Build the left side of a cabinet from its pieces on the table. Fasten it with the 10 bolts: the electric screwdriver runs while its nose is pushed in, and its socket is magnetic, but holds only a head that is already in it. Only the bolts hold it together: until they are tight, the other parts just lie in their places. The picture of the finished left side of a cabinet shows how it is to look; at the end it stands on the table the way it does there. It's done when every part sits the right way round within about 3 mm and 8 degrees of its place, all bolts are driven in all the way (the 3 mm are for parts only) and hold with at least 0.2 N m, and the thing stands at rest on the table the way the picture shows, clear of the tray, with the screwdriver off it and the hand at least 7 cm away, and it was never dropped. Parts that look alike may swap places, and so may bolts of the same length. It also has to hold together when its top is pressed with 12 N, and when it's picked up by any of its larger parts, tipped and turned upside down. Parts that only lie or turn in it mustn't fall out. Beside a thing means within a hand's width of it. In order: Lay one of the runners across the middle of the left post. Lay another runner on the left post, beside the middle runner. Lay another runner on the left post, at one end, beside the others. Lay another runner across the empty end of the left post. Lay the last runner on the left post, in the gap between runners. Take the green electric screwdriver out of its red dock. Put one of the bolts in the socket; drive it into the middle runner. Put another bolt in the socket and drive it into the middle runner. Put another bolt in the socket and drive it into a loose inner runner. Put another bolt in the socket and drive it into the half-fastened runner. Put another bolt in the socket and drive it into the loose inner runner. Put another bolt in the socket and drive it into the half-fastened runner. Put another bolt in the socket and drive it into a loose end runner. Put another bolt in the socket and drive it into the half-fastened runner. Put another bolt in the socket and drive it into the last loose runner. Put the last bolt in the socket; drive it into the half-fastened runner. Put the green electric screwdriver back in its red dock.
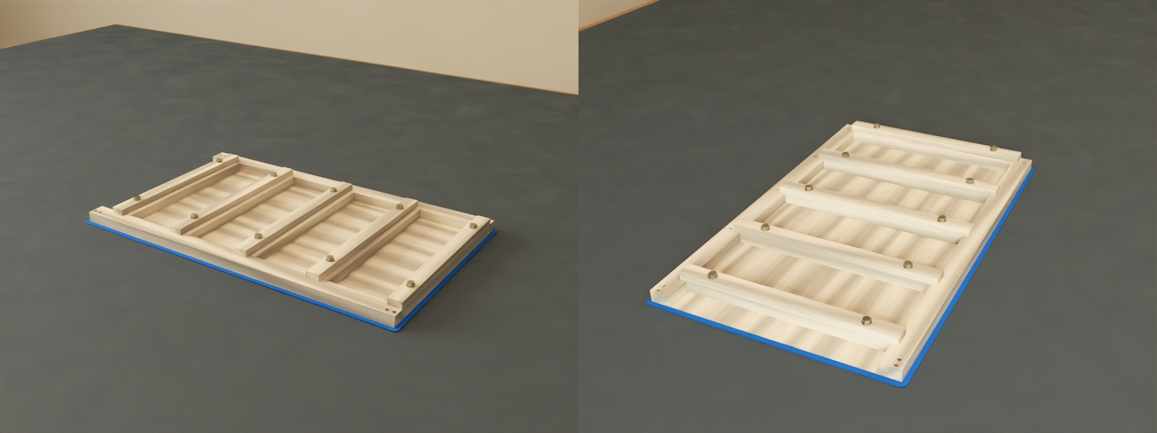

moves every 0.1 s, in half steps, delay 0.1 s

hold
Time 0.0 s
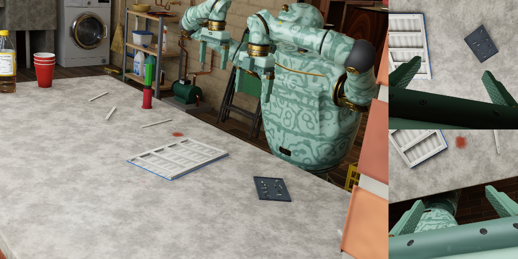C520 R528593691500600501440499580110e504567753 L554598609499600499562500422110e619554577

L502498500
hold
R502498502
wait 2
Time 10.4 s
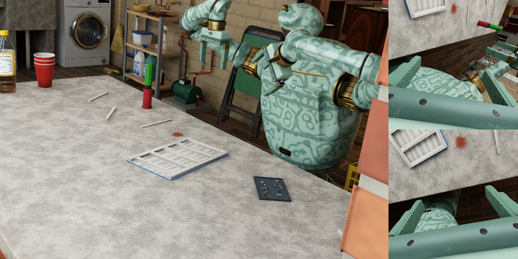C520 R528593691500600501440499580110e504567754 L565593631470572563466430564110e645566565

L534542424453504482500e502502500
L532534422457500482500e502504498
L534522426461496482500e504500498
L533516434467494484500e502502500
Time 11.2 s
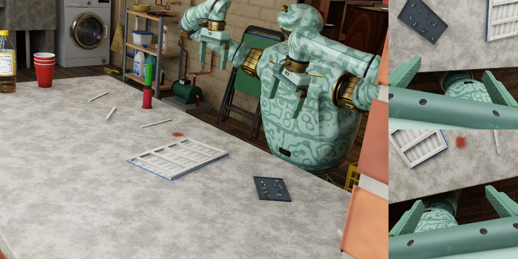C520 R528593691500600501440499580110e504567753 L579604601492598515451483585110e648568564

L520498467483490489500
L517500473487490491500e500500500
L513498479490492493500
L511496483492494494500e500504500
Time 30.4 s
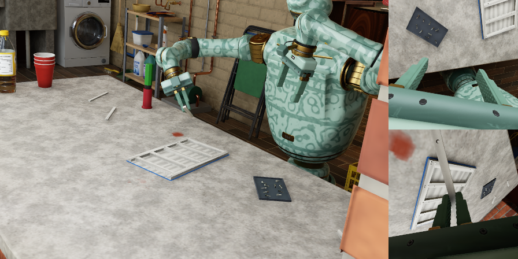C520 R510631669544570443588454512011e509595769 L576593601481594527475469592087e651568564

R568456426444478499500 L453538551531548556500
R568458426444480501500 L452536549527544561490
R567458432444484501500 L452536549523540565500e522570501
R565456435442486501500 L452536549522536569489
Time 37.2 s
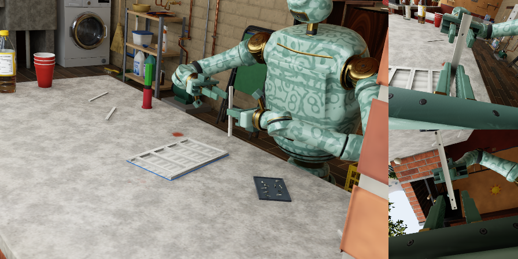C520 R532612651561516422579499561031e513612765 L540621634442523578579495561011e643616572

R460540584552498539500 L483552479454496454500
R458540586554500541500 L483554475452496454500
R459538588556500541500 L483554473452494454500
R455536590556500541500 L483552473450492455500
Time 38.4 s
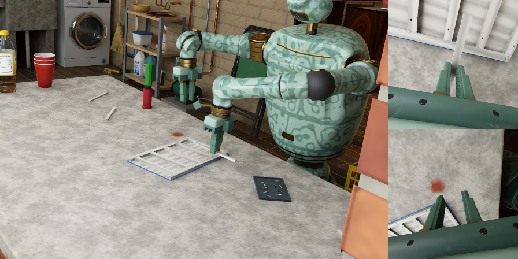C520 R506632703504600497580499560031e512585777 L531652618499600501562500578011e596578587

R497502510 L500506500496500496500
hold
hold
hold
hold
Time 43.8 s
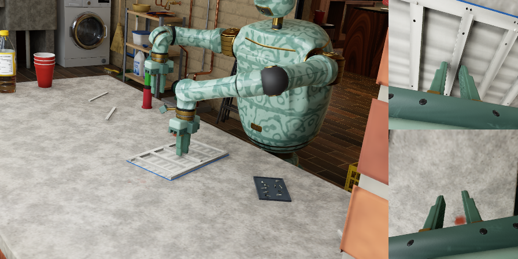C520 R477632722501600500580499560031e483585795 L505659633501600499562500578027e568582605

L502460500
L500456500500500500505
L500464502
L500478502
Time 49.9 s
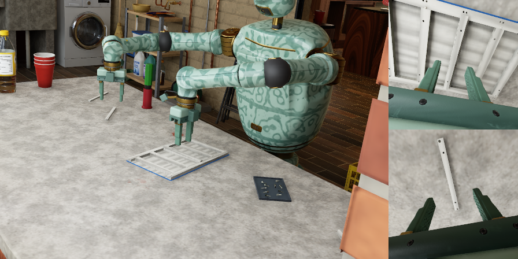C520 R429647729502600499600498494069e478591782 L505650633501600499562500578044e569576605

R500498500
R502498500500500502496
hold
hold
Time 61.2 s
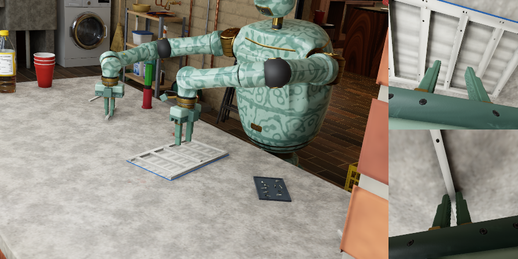C520 R428659725501600500600499493011e478596778 L505650633501600499562500578044e569576605

R502418502
R504406500
R506402496
R513404489
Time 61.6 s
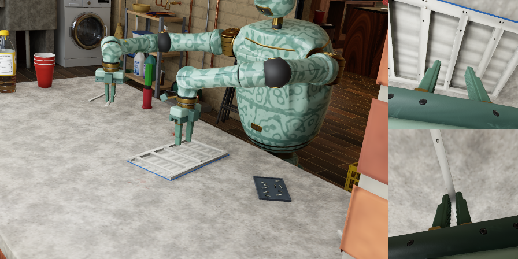C520 R429641725501600499600499493011e477588780 L505650633501600499562500578044e569576605

R523410479
R536424466
R548434457
R558444451
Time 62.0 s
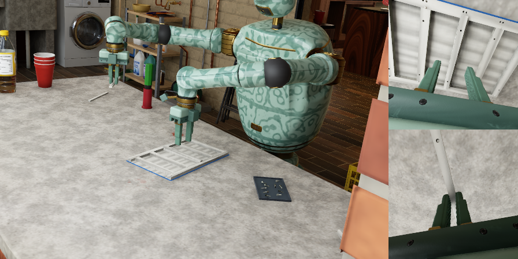C520 R435623720501600500600499493011e476580778 L505650633501600499562500578044e569576605

R565452445
R567456440
R567458438
R567462436
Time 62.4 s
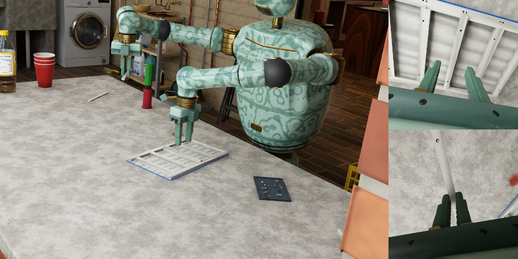C520 R449612707501600500600499493011e474576771 L505650633501600499562500578044e569576605

R565464437
R567464438498500498500
R569462438496500496500
R571462434490500493500
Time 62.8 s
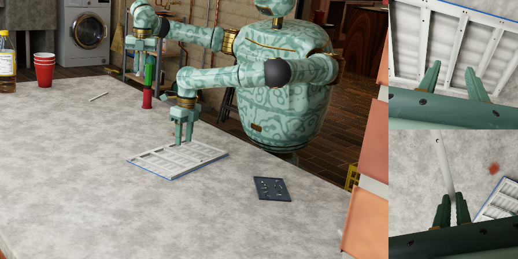C520 R464604693502600499600498493011e473572760 L505650633501600499562500578044e569576605

R568462430483500487500 L500496502502500502500
R566462424473502479500 L500482504508496508500
R564460421465502474500 L502466506517492513503
R560460421456502466500 L505442510531486520500
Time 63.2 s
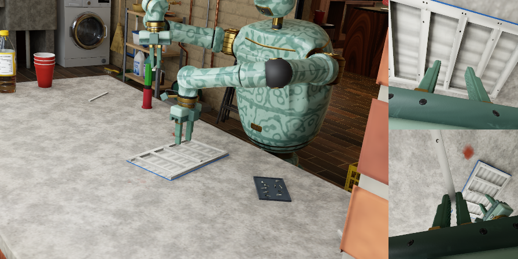C520 R479596677513598484599485493011e473576750 L505647634497600504561499579045e573576601

R554460425450504461500 L503422512545482528493
R545462434446504459500 L503410512554480531500
R537466440446502459500 L503404512558480531496
R533464442446502457500 L503400514562480529500
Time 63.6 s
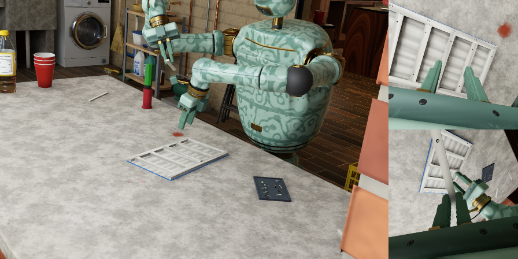C520 R490587662539577450590457503011e475594744 L505630636474590535551482584038e590581589

R529462444446504457500e534606464 L503400516563482527500
R529462444446504455500 L505396514563484527500
R527464449448502457500 L509394512563486525497
R524466457452502462500 L509390510565490523500
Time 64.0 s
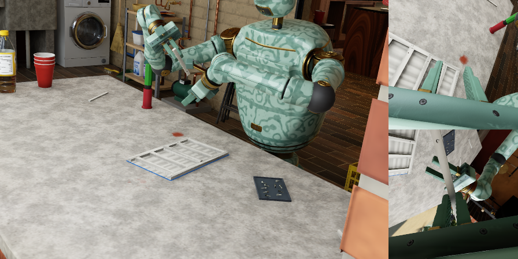C520 R497579650557536427571434523011e484615735 L506608639451558565547455576035e604591585

R518470465458502468500 L508392508565492523500
R511478475471502475500 L508404506559494519500
R507488484481502483500 L508416504551496517500
R504494492490502493500 L506438504539498512500
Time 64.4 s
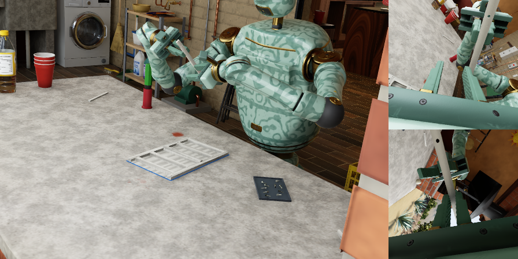C520 R501574643561503421556428541011e493626728 L508586640441517579552433554035e609602586

L504462504526500509500
L502482504
L500494502504500502500
hold
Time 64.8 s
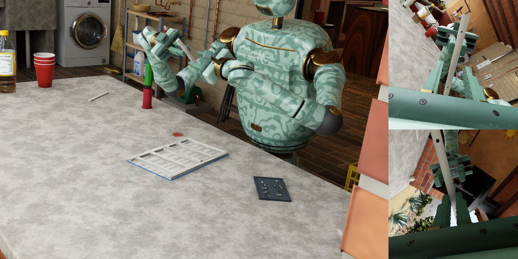C520 R501573642561499421555429543011e494626728 L508579641440501580555429543035e609605587

hold
hold
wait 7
L498498506500500500490
L491498514502500500500
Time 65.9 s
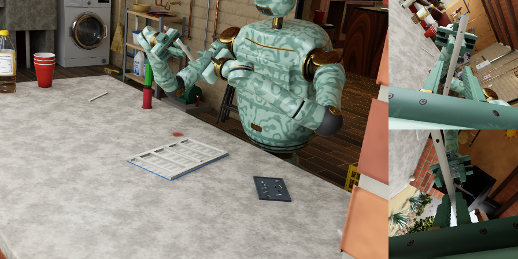C520 R501573642561499420555429543011e494626728 L508579641440501580555429543025e608605587

L487500521
L487500519502500500500
L493498514
hold
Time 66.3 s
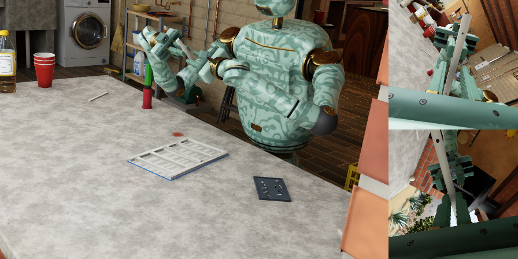C520 R501573642561499420555429543011e494626728 L505579645440500580555428541025e605606588

L500498502500500500503
hold
L502500500500500500473
L502500500
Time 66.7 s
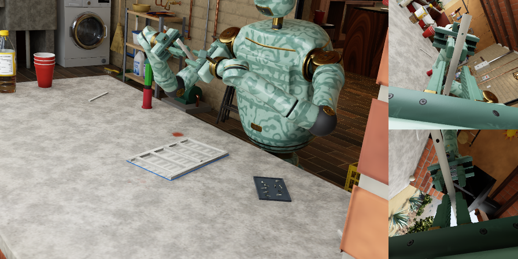C520 R501573642561499420555429543011e494626728 L505579645440500580555428541017e605606588

hold
hold
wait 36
R500498502500500500520
hold
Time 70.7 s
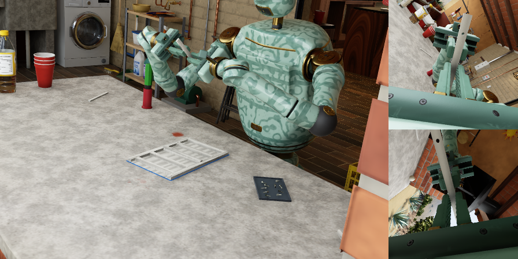C520 R501573642561499421555428543012e494626728 L505579645440500580555428541011e605606588

hold
R502500500
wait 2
R500498502
R495498510
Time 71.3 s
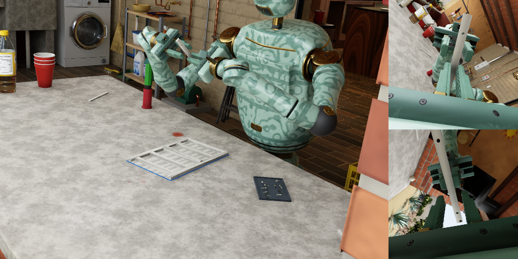C520 R501574642561499421555428543031e494626728 L505579645440500580555428541011e605606588

R485498523
R474498537 L506500494
R466498548e489500527 L515500485
R472498541 L526500469
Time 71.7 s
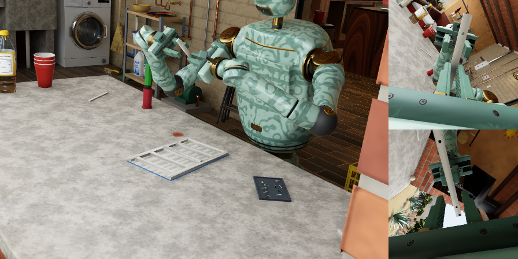C520 R496573648561499420555428543031e492626733 L506579644440500580555428541011e607606588

R481498525 L538500454
R491500513 L545498444
L547498443
L541498448
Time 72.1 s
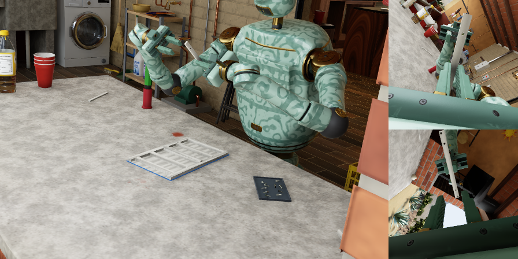C520 R492573653561499420555428543031e491626735 L515579633440500580555428542011e617606586

L534498454
L524500467
L517500479
L510500491
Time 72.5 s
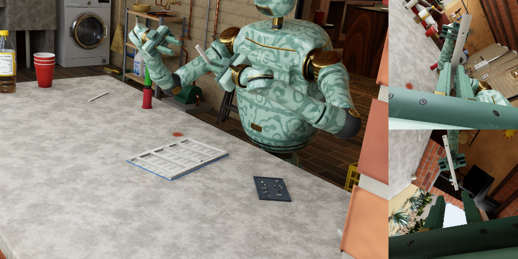C520 R492573653561499421555428543031e491626735 L521579624440500580555428541011e623605585

hold
hold
hold
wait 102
R500498502502500502500 L498502500498500500500
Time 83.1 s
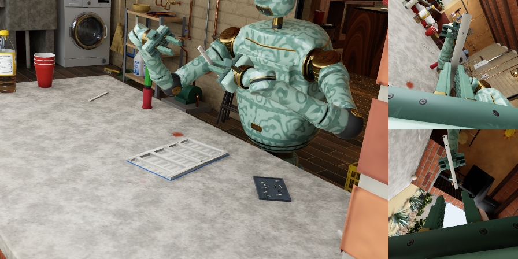C520 R492573653561499421555428543031e491626735 L522579624440500580555428541011e623605585

R500500502508500508500 L492516500490500499500
R500504500517500513505 L486534503478500493500
R498506500531498522500 L474558503463502488500
R494506502544498532500 L464578504453504484500
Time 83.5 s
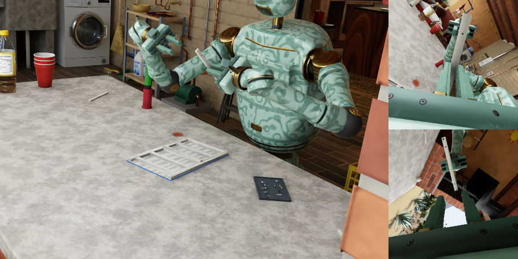C520 R492574653561512421561429536036e485618737 L520585624440511579553431550011e620602585

R490508507548500538500 L462588506445504483500
R490508509550502537500 L464592504441506481500
R489506511552502539500 L464594500441508479500
R487506511552500539504e485382487 L462594498443510479500
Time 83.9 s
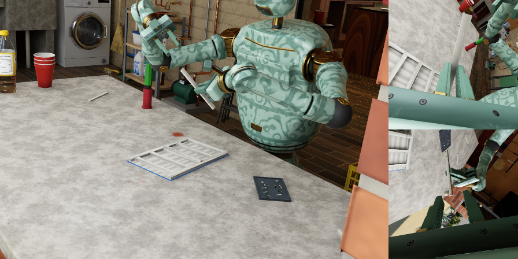C520 R490576654551555434579440511036e476593739 L511605624449551569548450572011e608595584

R487504511550500539500 L464594502443512479500
R487502511552500539500 L464592504443514477500
R487500515552500539500 L464588504445516475500
R485498517550500539504 L462586504447518473500
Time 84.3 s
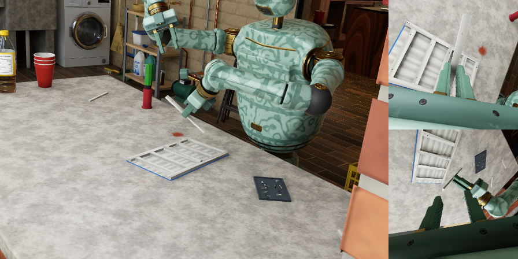C520 R487577656529588464594466492040e477567733 L502626624467583545549475583011e590587590

R479500529550500537500 L464586502449518473500
R474502545546500534500 L468582500451518473500
R471508566527500523500 L472570499459518476500
R470514582511500509500 L476554501467514480500
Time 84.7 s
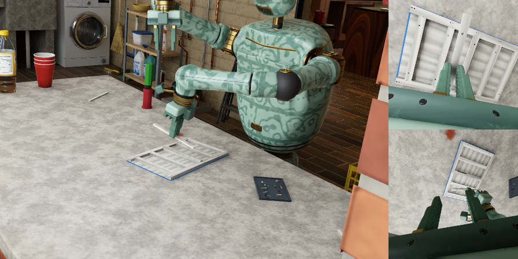C520 R482577663504600497599496486044e482551734 L495645624492599513558494581011e569583605

R470516588504500504500 L484540505477508487500
R474516587 L492524504490504493500
R476516585 L498512502
R472520588 L500502504500502500500
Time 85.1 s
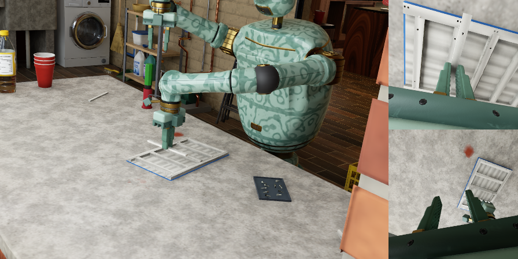C520 R475581683500600499599500486044e478554752 L492652623502600500562499578011e562584613

R471522590
R471520590
R472518586
R474520583
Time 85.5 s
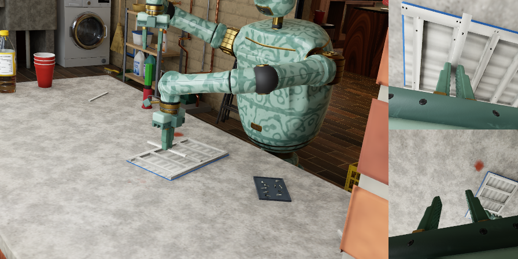C520 R468586702501600499599499486044e478558771 L491653624501600499563499578011e562584613

R478518575
R481514561
R488508543
R493504526
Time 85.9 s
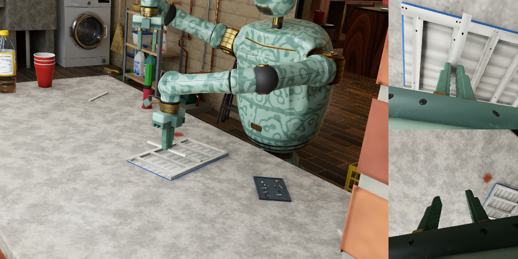C520 R463589717501600499599499486044e480562784 L492653624501600500563499578011e562584613

R499502512
hold
hold
hold
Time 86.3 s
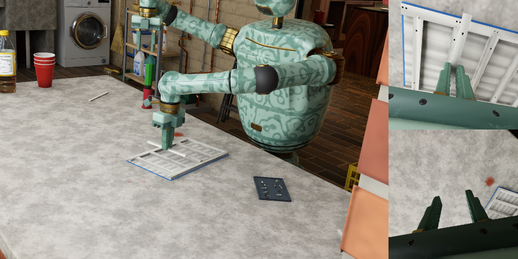C520 R462590719501600499599499486044e481562785 L492653624502600500563499578011e562584613

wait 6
L504504496
L505512490
L509518484
L511524481
